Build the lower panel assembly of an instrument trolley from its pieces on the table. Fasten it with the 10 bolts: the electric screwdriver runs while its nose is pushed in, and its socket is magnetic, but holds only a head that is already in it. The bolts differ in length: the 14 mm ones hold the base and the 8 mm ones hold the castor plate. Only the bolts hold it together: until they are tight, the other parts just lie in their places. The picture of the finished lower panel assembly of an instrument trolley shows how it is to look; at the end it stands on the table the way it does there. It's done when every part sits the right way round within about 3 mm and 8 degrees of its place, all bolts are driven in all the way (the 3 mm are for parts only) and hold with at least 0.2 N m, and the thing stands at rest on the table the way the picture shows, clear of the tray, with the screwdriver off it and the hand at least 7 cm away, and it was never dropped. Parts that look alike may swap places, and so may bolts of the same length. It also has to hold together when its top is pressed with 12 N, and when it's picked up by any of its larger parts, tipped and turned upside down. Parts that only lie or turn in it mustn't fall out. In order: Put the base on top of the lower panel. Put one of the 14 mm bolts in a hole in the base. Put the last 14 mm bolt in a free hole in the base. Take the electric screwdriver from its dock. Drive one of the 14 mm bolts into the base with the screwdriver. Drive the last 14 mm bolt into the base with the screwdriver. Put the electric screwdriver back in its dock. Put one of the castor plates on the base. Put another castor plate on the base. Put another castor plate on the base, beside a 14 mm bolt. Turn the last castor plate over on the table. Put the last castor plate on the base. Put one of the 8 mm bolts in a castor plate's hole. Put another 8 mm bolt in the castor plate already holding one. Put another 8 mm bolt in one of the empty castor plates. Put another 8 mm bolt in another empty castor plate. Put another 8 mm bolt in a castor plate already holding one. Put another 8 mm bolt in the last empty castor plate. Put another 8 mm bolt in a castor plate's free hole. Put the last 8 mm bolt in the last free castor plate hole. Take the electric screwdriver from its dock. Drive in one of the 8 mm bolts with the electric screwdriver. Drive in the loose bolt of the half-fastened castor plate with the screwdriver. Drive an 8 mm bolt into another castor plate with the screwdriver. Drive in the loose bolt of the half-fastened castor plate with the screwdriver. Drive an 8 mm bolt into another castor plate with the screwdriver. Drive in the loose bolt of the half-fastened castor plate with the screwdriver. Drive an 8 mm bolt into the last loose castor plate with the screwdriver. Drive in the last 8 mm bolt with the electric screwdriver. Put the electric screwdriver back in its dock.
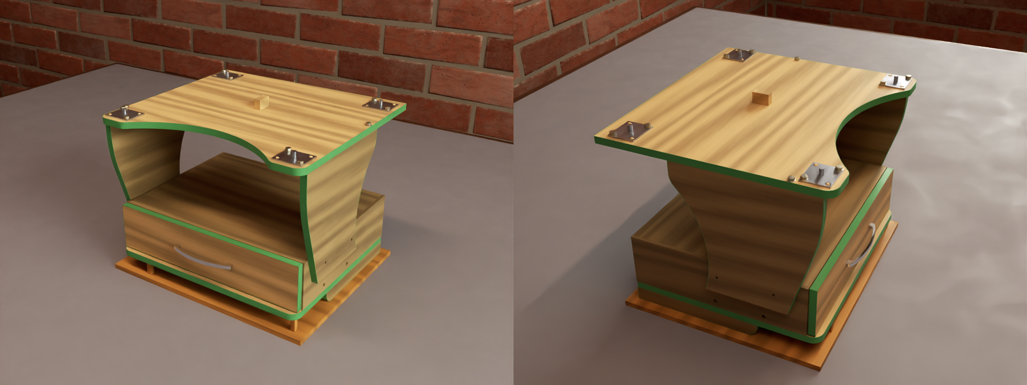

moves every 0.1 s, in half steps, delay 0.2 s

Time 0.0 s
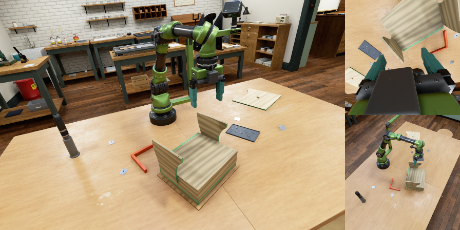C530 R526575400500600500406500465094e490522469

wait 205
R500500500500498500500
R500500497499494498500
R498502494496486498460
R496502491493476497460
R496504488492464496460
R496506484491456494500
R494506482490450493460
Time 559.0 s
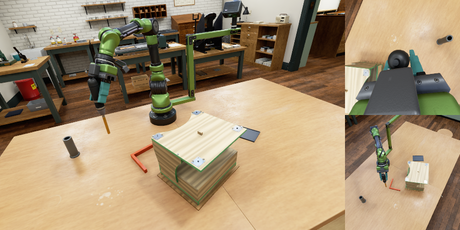C530 R432564398475585454412500547036e472515498

R598476464499464498500
R600476465499464498500
R593480468500466500500
R582484471500470500500
R564488479499478498500
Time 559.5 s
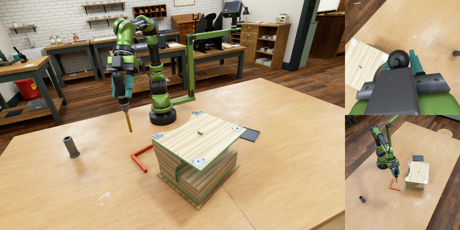C530 R459558389492585448401500515036e473515495

R546494485499484498500
R524496493498490501500
R510500497
R503500500500500500500
hold
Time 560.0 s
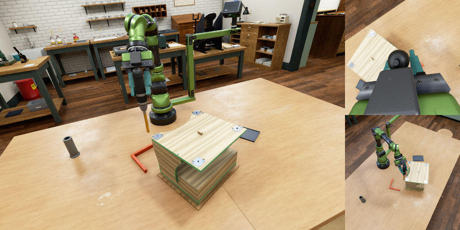C530 R472556384501585447400500499036e474515492

hold
hold
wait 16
R503500498
R505500497
R509500496
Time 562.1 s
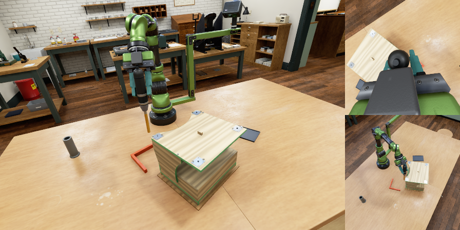C530 R472557384501585447400500499036e474515492

R509500496
R509502496499500498500
R509502496
R509504496
R506504498
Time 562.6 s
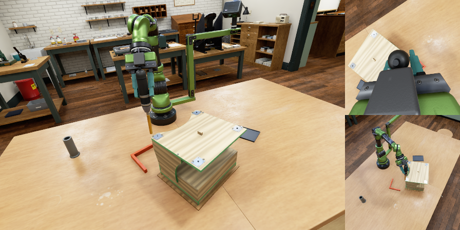C530 R475557383501585447400501499036e474515491

R502506499
R498506501
R498504501
R498502501
R498502501
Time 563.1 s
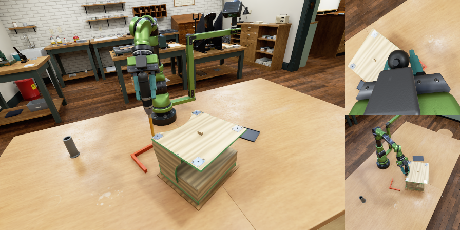C530 R475559382501585447400501499036e474515491

R498502501
R500502500502500499500
R500504500
R500506500
hold
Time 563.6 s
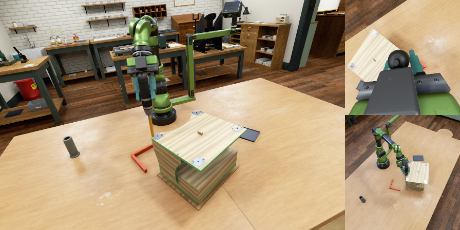C530 R475560382501585447400501499036e474515491

R501508502
hold
R500508500
hold
hold
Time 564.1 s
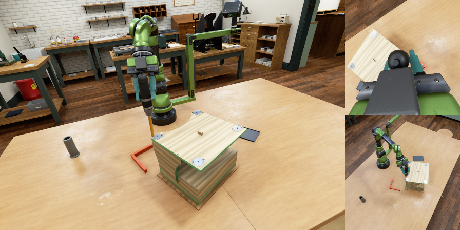C530 R475560382501585447400501499036e474515491

hold
hold
hold
hold
hold
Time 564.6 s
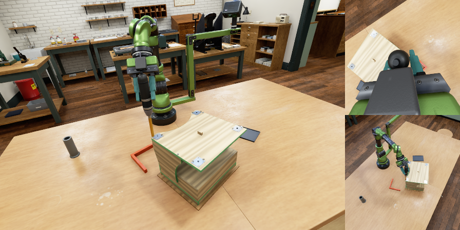C530 R475560382502585447400501499036e474515491

R500508500
R500510500
hold
R500510500
R500512500
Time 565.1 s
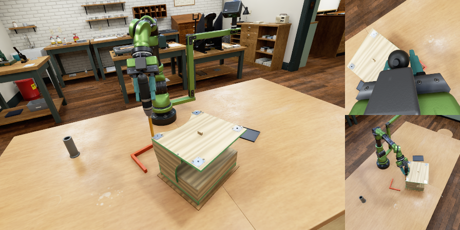C530 R475560382502585447400501499036e474515491

hold
R500512500
hold
hold
R500512500
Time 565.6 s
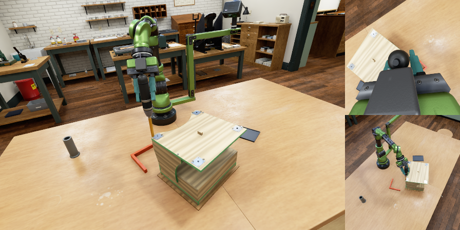C530 R475561382502585447400501499036e474515491

hold
hold
R500512500
hold
hold
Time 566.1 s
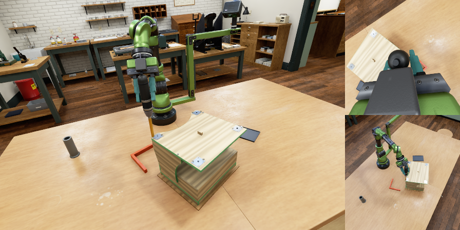C530 R475561382502585447400501499036e474515491

R500512500
hold
hold
R502512499
hold
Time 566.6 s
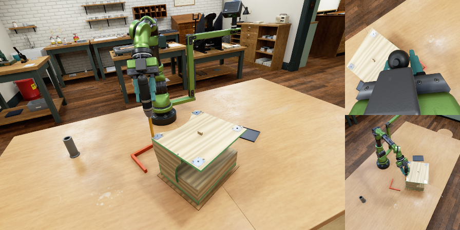C530 R475561382502585447400501499036e474515491

hold
R500512500
hold
R500512500
hold
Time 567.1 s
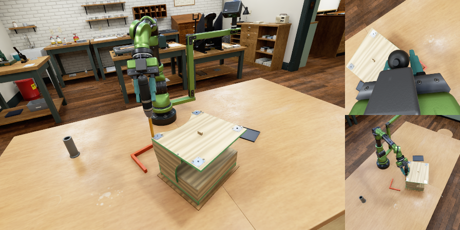C530 R475561382502585447400501499036e474515491

R500514500
hold
hold
hold
hold
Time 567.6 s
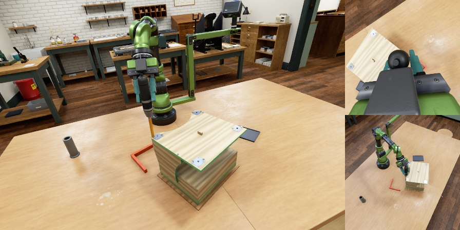C530 R475561382502585447400501499036e474515491

hold
R500512500
hold
hold
hold
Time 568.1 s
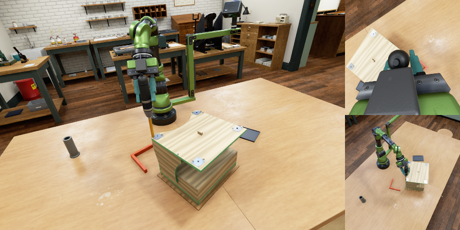C530 R475561382502585447400501499036e474515491

hold
hold
hold
hold
hold
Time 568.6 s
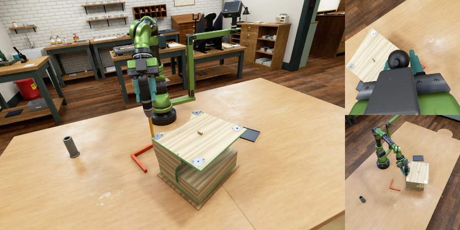C530 R475561382502585447400501499036e474515491

hold
hold
hold
hold
hold
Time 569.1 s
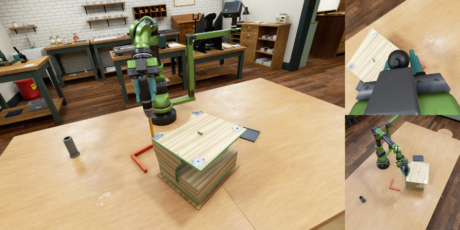C530 R475561382502585447400501499036e474515491

hold
hold
hold
hold
hold
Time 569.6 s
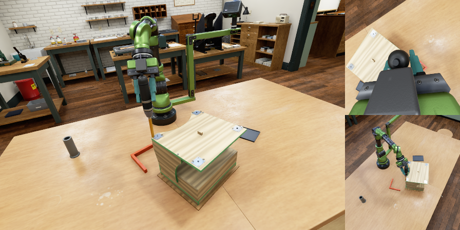C530 R475561382502585447400501499036e474515491

hold
hold
hold
R500508500
R500504500
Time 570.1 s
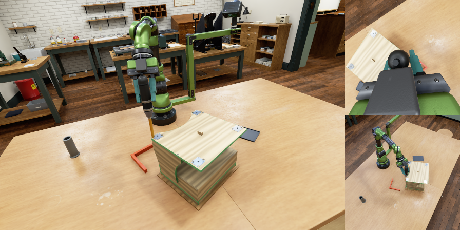C530 R475561382502585447400501499036e474515491

R500498500
R503490500
R507484503
R513476508
R519476513500500500500
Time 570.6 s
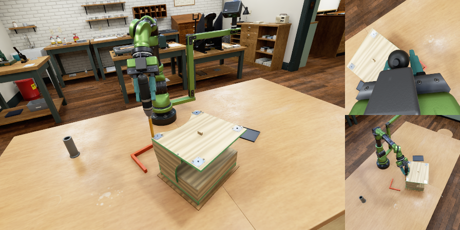C530 R475560382501585447400501499036e474515491

R521484512
R523492511
R516496508
R507498503
hold
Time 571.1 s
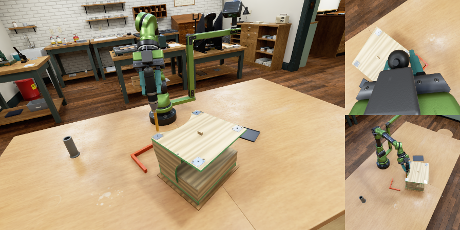C530 R481556385501585447400501499036e474515493

R500500500
hold
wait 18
R502498499
R505498497
R506500495
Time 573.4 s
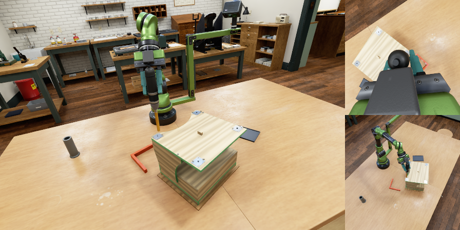C530 R481556385501585447400501499036e474515493

R508502494
R510504493
R508504494
R506506495
R505506497
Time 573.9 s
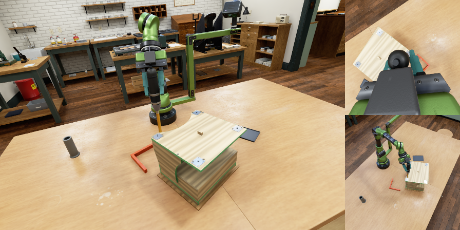C530 R483557384501585447400501499036e475515491

R503506498
R502504499
R500502500
R500502500
R500502500
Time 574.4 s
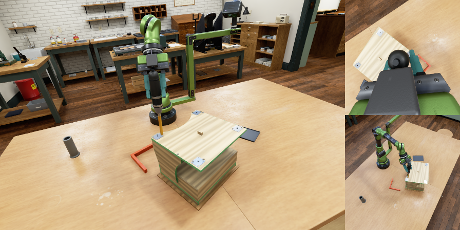C530 R484559383501585447400501499036e475515491

hold
R500502500
R500502500
R500504500
R500506500
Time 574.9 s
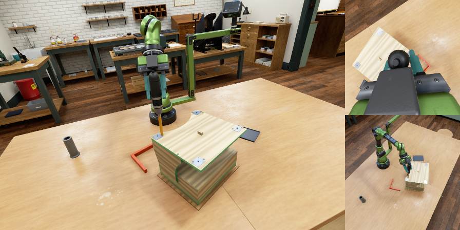C530 R484560383501585447400501499036e475515491

R500508500
hold
hold
hold
hold
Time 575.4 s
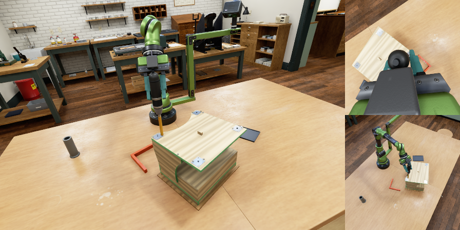C530 R484560383501585447400501499036e475515491

hold
hold
hold
hold
hold
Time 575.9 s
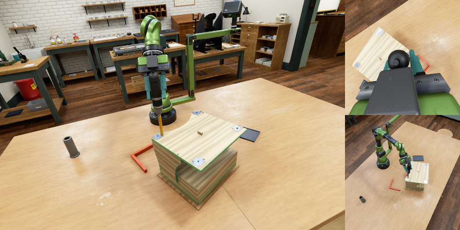C530 R484560383501585447400501499036e475515491

R500508500
R500510500
hold
R499510498
hold
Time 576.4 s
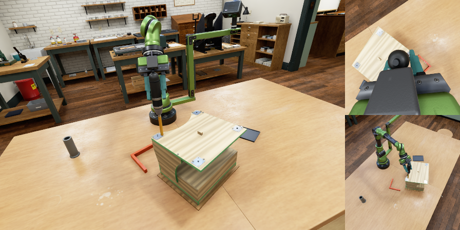C530 R484560383501585447400501499036e475515491

hold
R500510500
hold
R500512500
hold
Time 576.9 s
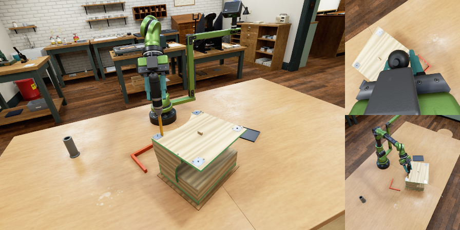C530 R483561383501585447400501499036e475515491

hold
hold
R499512498
hold
R499512498
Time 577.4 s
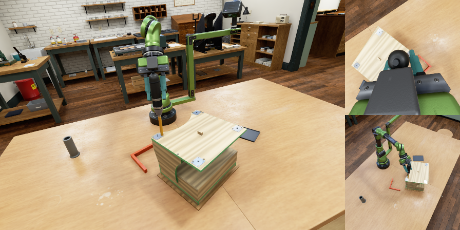C530 R483561383501585447400501499036e475515491

hold
R500512500
hold
hold
R500512497
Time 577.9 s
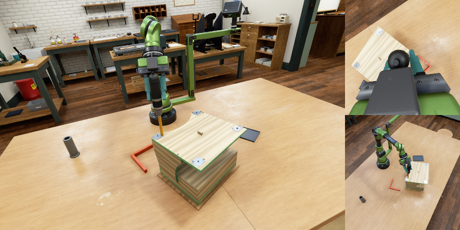C530 R483561383501585447400501499036e475515491

hold
hold
R500512500
hold
hold
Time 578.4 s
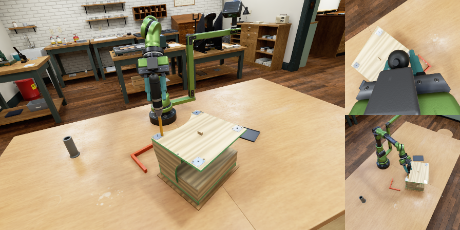C530 R484561383501585447400501499036e475515491

R499514498
hold
hold
hold
hold
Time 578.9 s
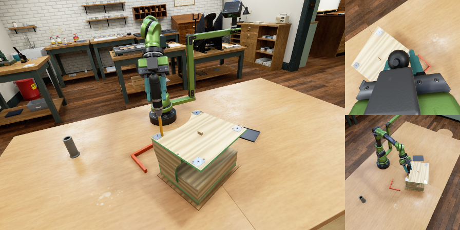C530 R483561383501585447400501499036e475515491

hold
hold
hold
hold
R499512498502502499500
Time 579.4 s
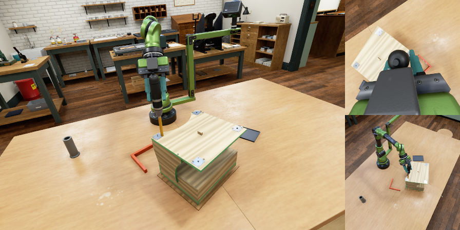C530 R484561383501585447400501499036e475515491

hold
hold
hold
hold
hold
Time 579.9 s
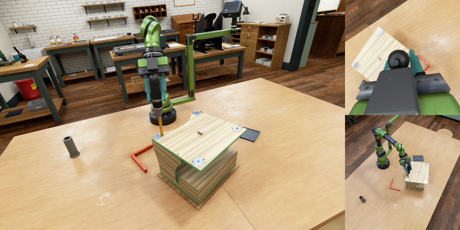C530 R483561383501585447400501499036e475515491

hold
hold
hold
hold
hold
